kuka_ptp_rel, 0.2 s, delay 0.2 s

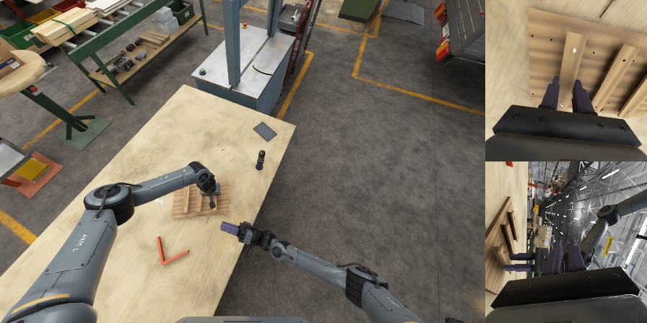R joints 8 24 -77 75 12 50 88, 276 82 169, 27 92 27, -45 -13 89, 14. L joints 57 24 -100 70 -56 -20 137, 449 161 43, 0 -1 -100, -8 100 -1, 28. Torso joints 578. Base. Head 0 64. Camera 222 0 930, 44 0 -90, 0 -100 0

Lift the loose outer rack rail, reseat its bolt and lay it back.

R: GRIP(14.3)
L: PTP_REL {A1 -0.09, A2 -0.09, A3 -0.03, A4 -0.23, A5 0.13, A6 0.04, A7 -0.13}
L: GRIP(0.0)
